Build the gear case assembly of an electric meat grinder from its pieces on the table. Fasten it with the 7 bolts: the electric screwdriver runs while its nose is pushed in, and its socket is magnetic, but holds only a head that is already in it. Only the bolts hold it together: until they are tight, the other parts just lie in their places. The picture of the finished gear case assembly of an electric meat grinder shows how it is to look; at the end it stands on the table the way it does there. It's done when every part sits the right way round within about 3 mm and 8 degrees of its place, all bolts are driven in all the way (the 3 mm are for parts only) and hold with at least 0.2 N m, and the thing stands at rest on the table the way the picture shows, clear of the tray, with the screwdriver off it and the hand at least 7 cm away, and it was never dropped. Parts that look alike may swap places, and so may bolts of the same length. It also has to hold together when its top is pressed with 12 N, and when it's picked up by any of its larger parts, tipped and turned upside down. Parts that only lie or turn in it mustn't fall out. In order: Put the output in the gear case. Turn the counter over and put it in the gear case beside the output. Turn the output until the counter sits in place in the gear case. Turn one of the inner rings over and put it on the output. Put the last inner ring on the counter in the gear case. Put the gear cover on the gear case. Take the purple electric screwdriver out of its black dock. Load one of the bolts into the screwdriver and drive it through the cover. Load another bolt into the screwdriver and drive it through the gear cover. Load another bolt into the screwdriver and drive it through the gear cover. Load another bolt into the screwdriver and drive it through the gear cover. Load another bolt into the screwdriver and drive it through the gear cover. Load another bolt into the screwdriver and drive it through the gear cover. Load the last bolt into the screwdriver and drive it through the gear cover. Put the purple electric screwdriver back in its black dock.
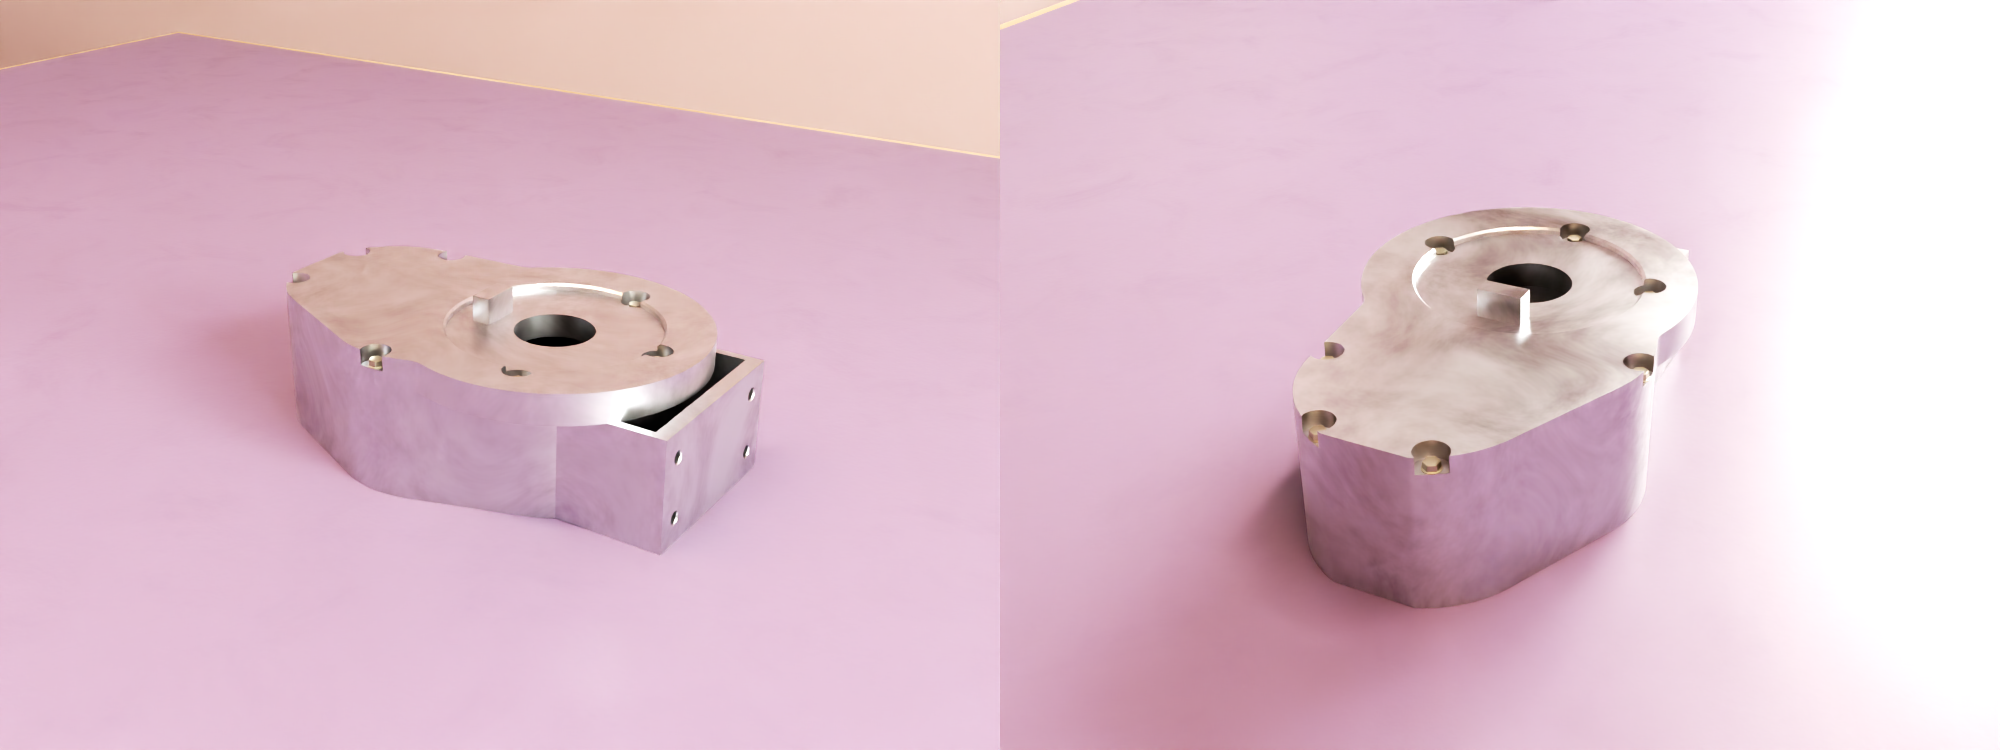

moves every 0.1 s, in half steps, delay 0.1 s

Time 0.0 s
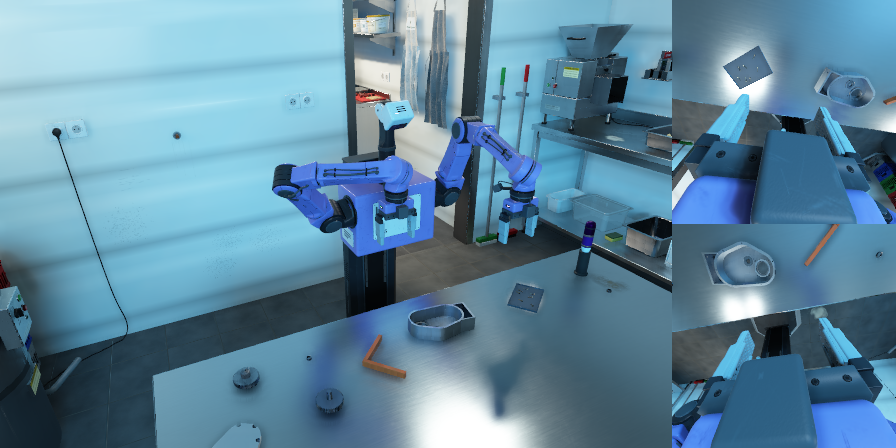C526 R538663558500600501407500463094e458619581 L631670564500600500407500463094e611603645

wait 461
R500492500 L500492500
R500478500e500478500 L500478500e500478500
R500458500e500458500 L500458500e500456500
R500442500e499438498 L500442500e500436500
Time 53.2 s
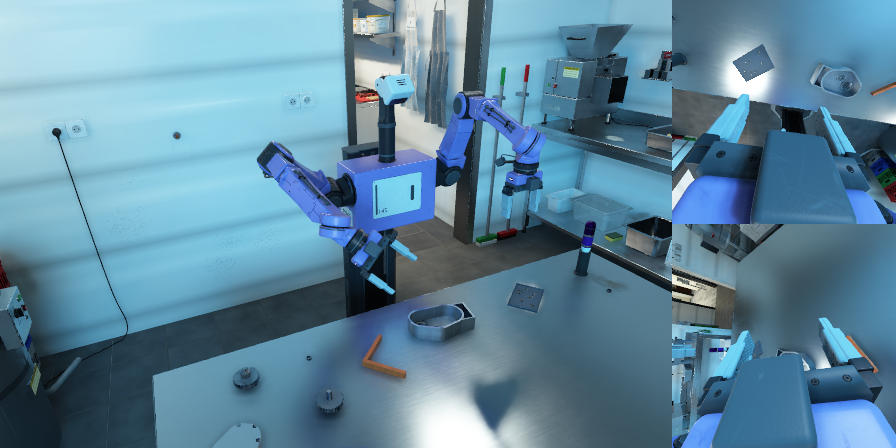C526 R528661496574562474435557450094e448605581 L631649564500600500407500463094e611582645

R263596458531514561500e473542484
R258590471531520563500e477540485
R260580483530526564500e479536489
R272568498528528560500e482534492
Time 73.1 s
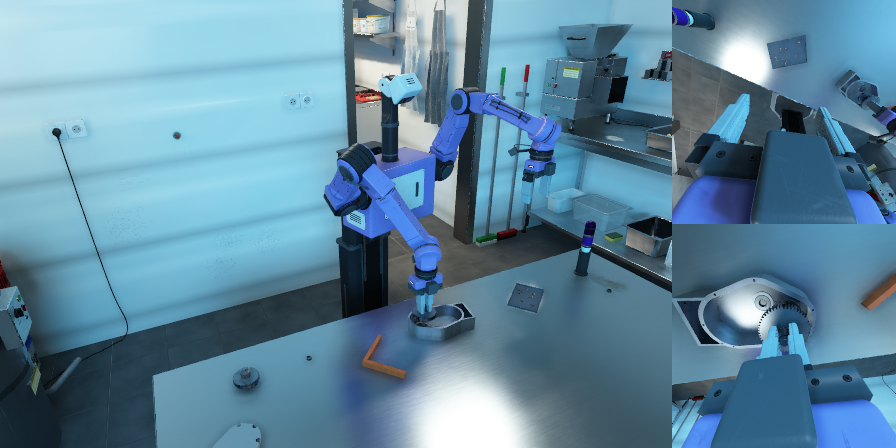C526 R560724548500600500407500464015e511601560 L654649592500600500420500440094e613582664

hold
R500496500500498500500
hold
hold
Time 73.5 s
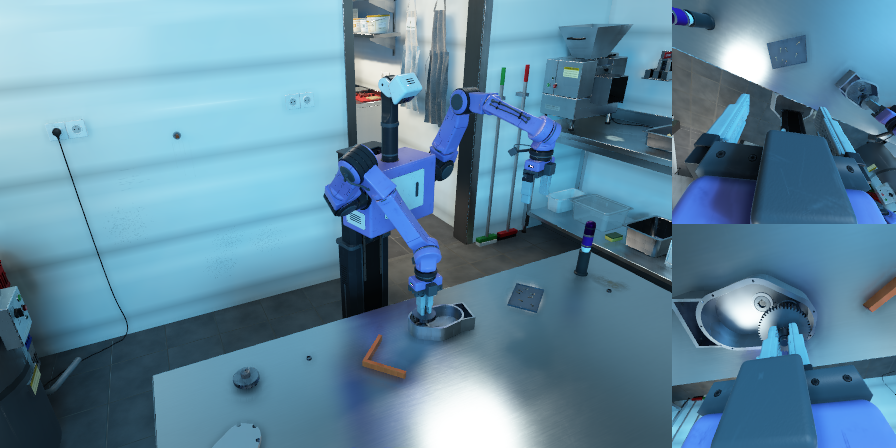C526 R560724548500600500407500464015e511602560 L654649592500600500420500440094e613582664

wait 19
R500498500
R499502498499500498500
R499506496
R497508497
R495508498
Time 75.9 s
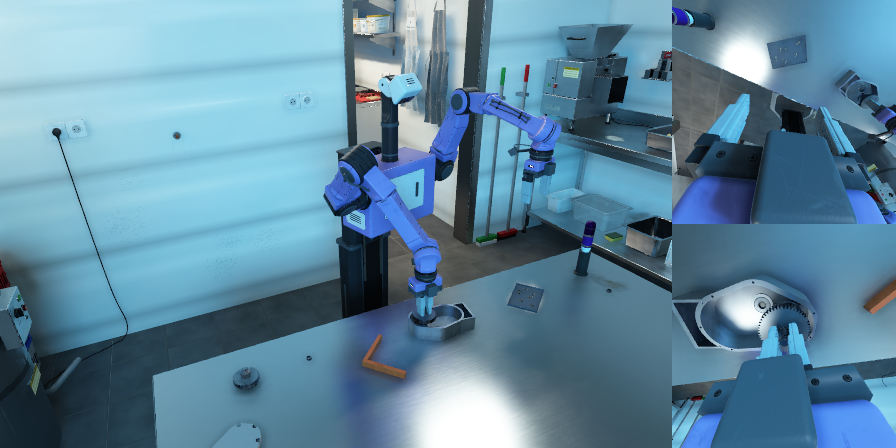C526 R559725548501600500407501464015e511602559 L654649592500600500420500440094e613582664

R494508500
R494508500
R496510501
R496510499
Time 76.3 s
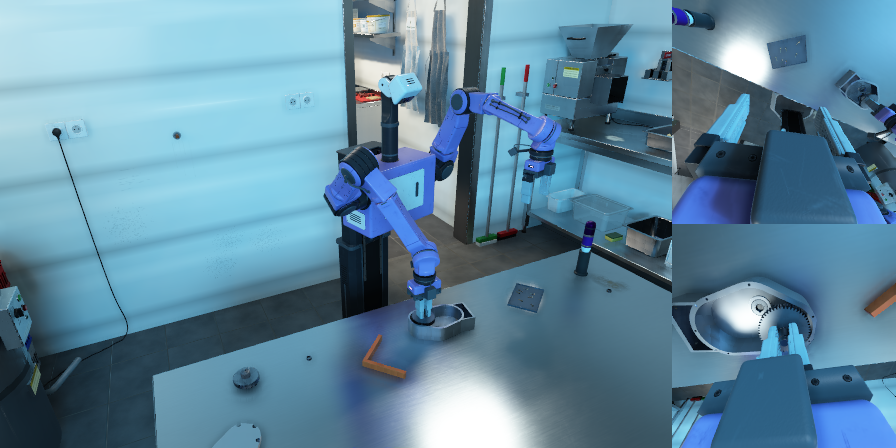C526 R559727547501600500407501464015e512603558 L654649592500600500420500440094e613582664

R496510499
R496508501500490500500
R499504503500476500500
R501500502500466500500e484512487
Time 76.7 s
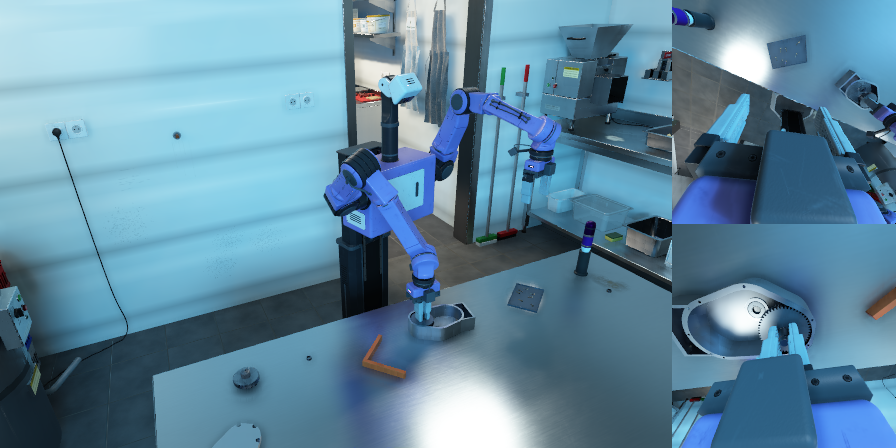C526 R558730547501600500408501461015e513605558 L654649592500600500420500440094e613582664

R501498502499460498500
R498496501499460498500
R496496501500460500500
R498496501500460500500
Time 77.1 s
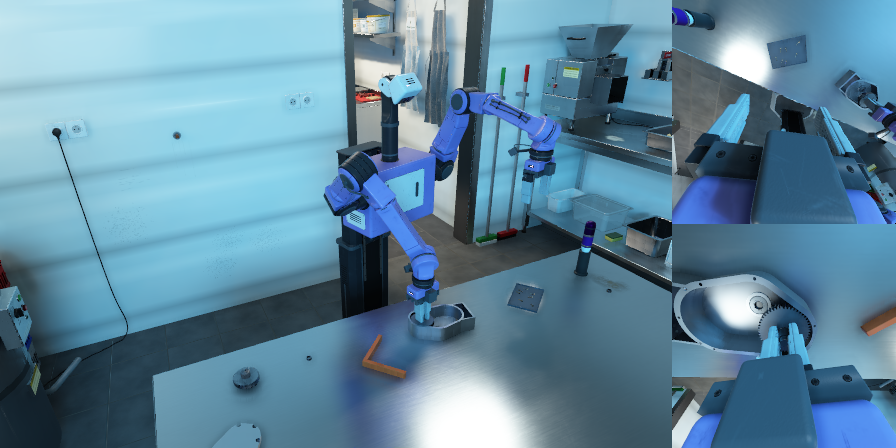C526 R558730547501600500419501441015e509606555 L654649592500600500420500440094e613582664

R500496500500460500500
R502496499500460500500e480516486
R504498501500460500500
R503498501500460500500
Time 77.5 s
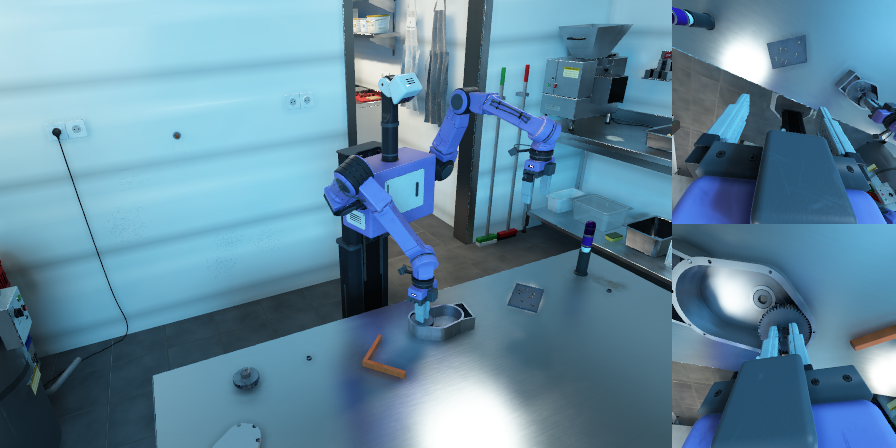C526 R558730547501600500436501423015e506609553 L654649592500600500420500440094e613582664

R501498504500458500500
R499496504500458500500
R499496504500460500500
R499498503500472500500
